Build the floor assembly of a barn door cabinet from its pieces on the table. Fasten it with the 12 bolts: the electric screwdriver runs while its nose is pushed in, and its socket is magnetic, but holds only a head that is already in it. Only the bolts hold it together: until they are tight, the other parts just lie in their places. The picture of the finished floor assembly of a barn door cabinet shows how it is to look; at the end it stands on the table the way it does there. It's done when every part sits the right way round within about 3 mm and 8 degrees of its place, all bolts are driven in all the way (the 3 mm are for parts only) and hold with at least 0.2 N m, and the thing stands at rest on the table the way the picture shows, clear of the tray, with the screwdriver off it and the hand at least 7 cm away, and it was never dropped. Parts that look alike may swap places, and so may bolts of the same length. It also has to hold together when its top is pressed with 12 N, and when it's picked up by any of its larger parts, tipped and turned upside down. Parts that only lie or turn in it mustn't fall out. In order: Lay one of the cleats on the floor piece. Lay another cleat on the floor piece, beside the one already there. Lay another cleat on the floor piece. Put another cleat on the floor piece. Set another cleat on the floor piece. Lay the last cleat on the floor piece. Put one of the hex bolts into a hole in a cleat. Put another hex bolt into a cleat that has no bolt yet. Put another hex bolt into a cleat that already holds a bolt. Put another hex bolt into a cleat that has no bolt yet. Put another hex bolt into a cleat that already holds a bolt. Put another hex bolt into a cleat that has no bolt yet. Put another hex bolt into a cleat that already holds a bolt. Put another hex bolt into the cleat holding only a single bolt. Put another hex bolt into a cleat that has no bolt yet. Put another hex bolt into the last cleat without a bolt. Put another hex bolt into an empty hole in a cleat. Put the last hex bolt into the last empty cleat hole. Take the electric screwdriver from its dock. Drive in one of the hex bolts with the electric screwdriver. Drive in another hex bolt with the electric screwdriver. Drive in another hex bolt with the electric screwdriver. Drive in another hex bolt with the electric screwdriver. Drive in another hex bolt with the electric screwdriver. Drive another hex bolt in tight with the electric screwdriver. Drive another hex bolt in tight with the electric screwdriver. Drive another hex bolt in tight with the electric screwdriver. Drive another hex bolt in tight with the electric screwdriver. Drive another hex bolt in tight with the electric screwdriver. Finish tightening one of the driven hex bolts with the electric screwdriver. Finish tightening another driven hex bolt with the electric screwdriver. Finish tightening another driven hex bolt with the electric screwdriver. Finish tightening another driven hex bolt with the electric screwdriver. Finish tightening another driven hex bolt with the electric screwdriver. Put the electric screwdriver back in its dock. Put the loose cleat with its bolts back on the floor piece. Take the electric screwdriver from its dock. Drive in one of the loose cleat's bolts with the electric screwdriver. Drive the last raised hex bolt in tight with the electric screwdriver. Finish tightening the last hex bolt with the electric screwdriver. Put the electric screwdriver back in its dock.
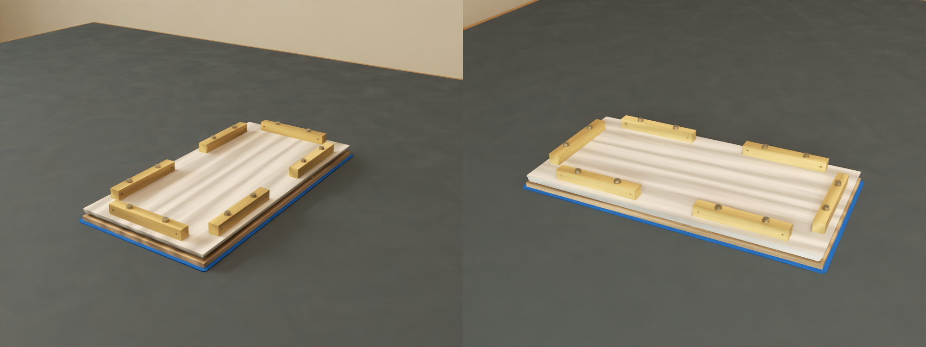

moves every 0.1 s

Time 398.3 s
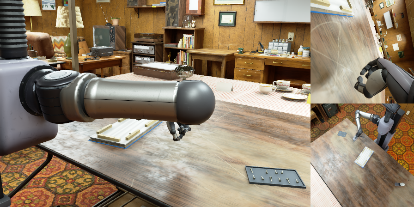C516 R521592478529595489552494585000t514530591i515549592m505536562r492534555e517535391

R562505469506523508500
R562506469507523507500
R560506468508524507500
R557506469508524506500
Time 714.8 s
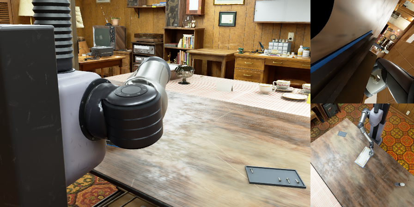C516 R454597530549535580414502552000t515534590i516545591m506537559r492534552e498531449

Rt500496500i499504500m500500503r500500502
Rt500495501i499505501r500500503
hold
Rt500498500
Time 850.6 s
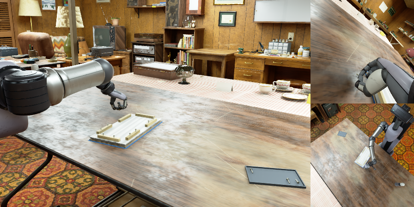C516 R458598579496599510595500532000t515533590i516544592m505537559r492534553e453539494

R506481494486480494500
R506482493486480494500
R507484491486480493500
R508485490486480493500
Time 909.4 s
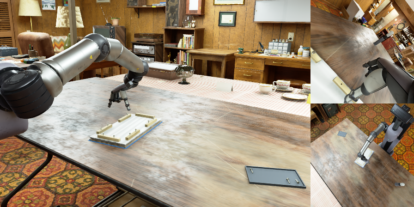C516 R461588559499600501409499542060t512490603i513588604m505537564r492534555e451519491

hold
B500498500
B499493502
B498485504
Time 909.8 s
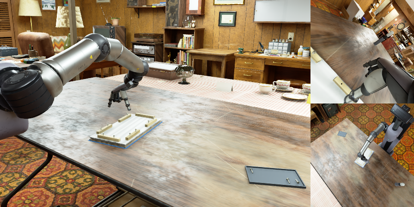C516 R461588558499600501409499542061t512489603i513589604m505537563r492534555e451519490

R500499498 B496476506
B495467507
B494459509
B493453511
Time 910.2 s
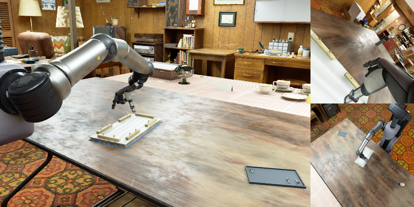C516 R467588551499600501408499540061t512489603i513589604m505537563r492534555e459518482

B492447513
B492441514
B492436515
B491432516
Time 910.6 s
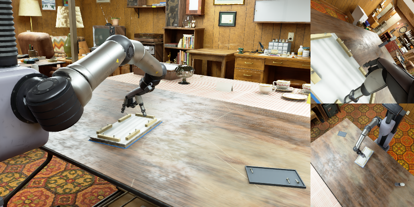C516 R480588537499600501407499537061t512489603i513589604m505537563r492534555e474518468

B490429517
B490427517
B490426517
B490426518
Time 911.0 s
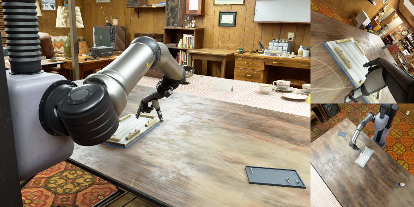C516 R496588520499600501405499532061t512489603i513589604m505537563r492534555e494518452

B490427518
B490429517
B491432516
B491436515
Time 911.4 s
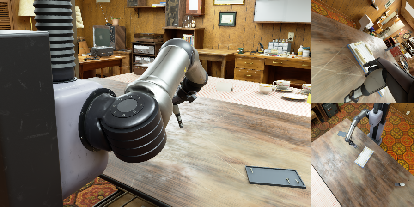C516 R514588505499600501404499527061t512489603i513589604m505537563r492534555e515518436

B492441514
B492446512
B493453511
B494460509
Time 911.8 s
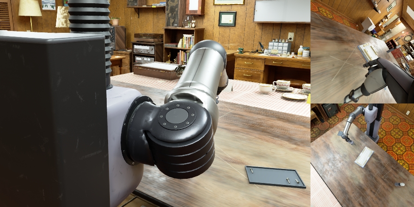C516 R527588493499600501403499524061t512489603i513589604m505537563r492534555e531518425

B496468508
B497475506
B498484504
B499492502
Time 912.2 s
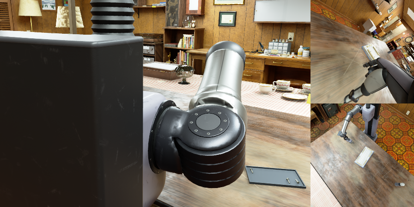C516 R534588489499600501402499522061t512489603i513589604m505537563r492534555e539519420

hold
hold
hold
hold
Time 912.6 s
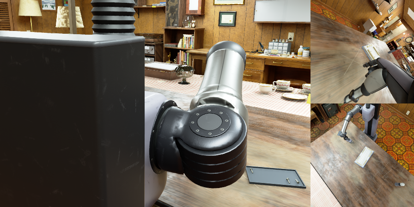C516 R534588488499600501402499522061t512489603i513589604m505537563r492534555e539519420

hold
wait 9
R500499499t500505501i500496501
R505499495499499500500t501509500i500490498
R513499490497498500500t500512495i500485491
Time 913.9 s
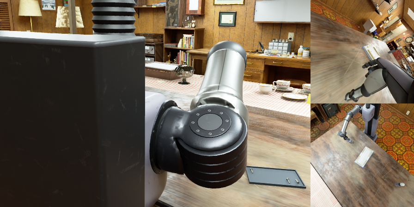C516 R535588488499600500402499521049t513496604i513580604m505537563r492534555e539518420

R525499481495498501500t500513488i500486486
R536500473494497501500t500511487i500490489
R543501466494497501500t501511491i501490495
R547503462495497501500t501511496i501490499
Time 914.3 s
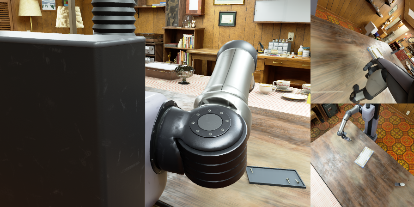C516 R546589479498600494402499518026t513512591i513564591m505537563r492534555e545518418

R548506460495497501500t501510499i502488500
R550508459495497500500t501511500i501488501
R551509458495498500500i501490500e524500488
R551510459495498500500i500495500
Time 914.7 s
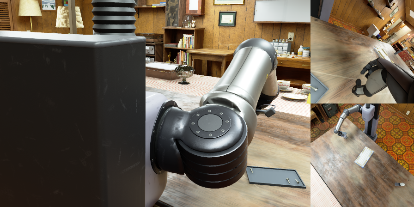C516 R562591467497599489401499516008t514523591i515551592m505536563r492534555e553516413

R551511459496498500500t500506500i500497500
R550513460496497500500i500499500
R550514460495497500500t500500498i501494497m500500499
R548514461495497500500t501507495i503488493m500500497r500500498
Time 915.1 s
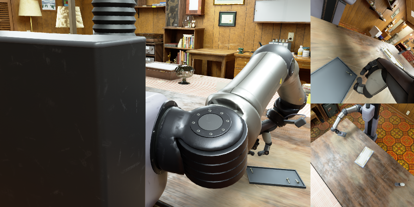C516 R577595454497599485401499513002t514527590i516547590m505536562r492534555e561519409

R546515463494497500500t502513491i504484489
R543515466494497500500t502514493i503488493m500500497r500500498
R534514473494497500500t499499503i498508505m500500502r500499502
R524511481495498500500m500500502
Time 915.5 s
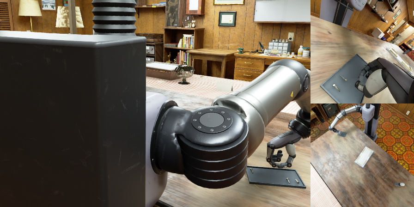C516 R591600444497598479401499510000t515532589i516544590m505536561r492534554e568526406

R513507489
R505503494498499500500m500500501
Ri500501500
hold
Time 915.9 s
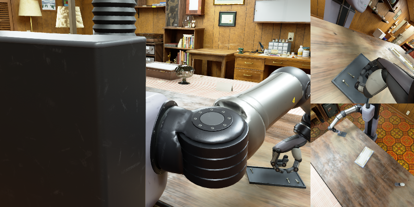C516 R593601442497597477400499509000t514531590i515549592m505536562r492533555e569530406

hold
hold
R499499500
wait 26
R499500499500500499500
R500501497500501498500
R500502494500501497500
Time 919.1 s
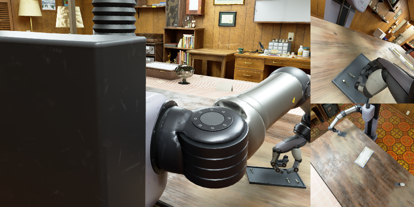C516 R593602441498597476400500509000t514530590i515549592m505536562r492533555e569530406

R501504490500502495500
R500506488499502495500e495485500
R500506488499501495500
R499506491
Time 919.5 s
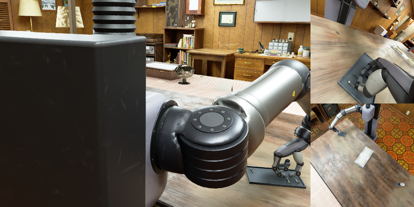C516 R594603438502597476401505511000t514530590i515549592m505536562r492533555e568526406

R500505494500500498500
R499504497
R499503499
R499503500
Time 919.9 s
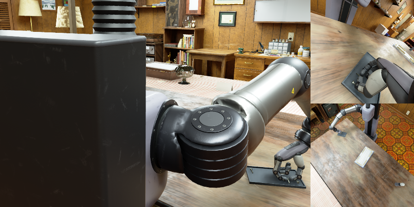C516 R594605437504597476401506511000t514530590i515549592m505536562r492533555e568525406

R498502500
hold
hold
hold
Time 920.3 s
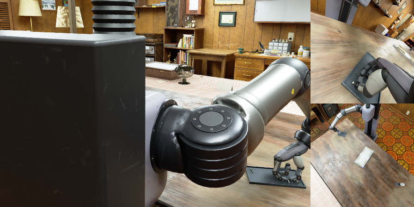C516 R594605437504597476401506511000t514530590i516548591m505536562r492533555e568526406

Rt500505500i500496501
hold
hold
Rt500499500i500501500
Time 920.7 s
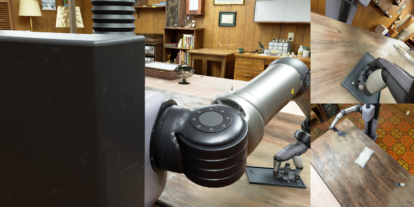C516 R593605437504597476401506511000t514534590i516545592m506536562r492533555e568525406

Rt500500499i500499499m500500499r500501499
Rm500500498r500501498
hold
Rm500500498r500500498
hold
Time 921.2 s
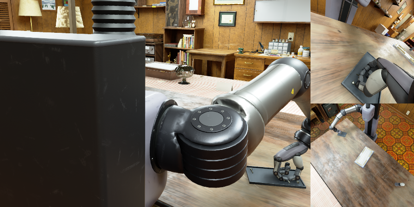C516 R593606437504597476401506511000t514533590i516545591m506536559r492534553e568526406

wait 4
R500499499t501501500
R500496499
R500493499
R499490499t500501500
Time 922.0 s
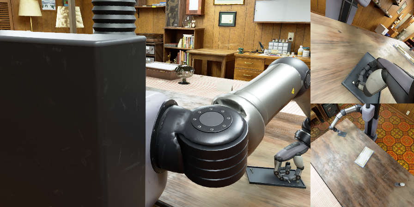C516 R594605437504597476401506511000t515534590i516545591m506536559r492534553e568525406

R499489499i500499500
R499490500
hold
hold
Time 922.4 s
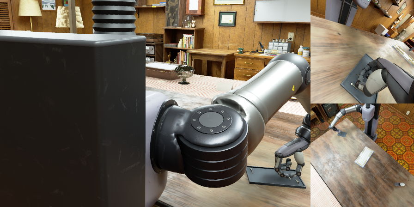C516 R594602437504597476401506511000t515534590i516545591m506536559r492534553e568523405

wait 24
R499498499
R499497500
R499492500
R499485500
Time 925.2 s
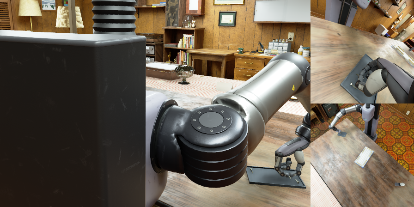C516 R594602437504597476401506511000t515534590i516545591m506536559r492534553e568523405

R499476500
R499468500
R498466500
R498469500
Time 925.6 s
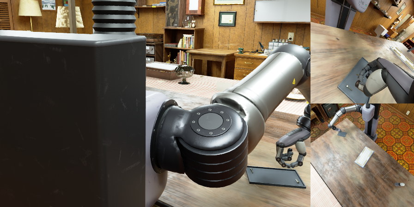C516 R594595437504597476401506511000t515534590i516545591m506536559r492534553e567518404

R498478500
hold
R499494499
hold
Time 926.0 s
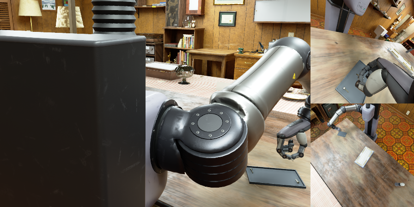C516 R594588437504597476401506511000t515534590i516545591m506536559r492534553e566515403

hold
hold
hold
R499499500 B500501500
B501504500
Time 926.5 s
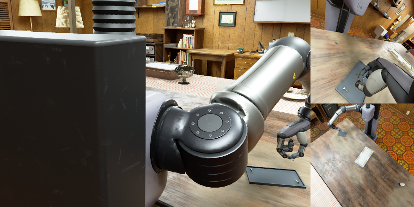C516 R594588437504597476401506511000t515534590i516545591m506536559r492534553e566515403

B502510500
B504517500
B505523500
B506529500
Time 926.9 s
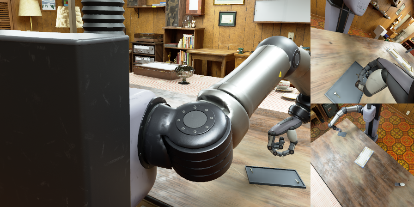C516 R589588441504597476401506511000t515534590i516545591m506536559r492534553e561515407

B507535500
B508540500
B509545500
B511550500
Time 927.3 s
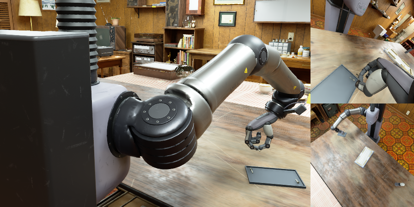C516 R576588451504597476401506511000t515534590i516545591m506536559r492534553e548515416

B512555500
B513559500
B513563500
B514566500
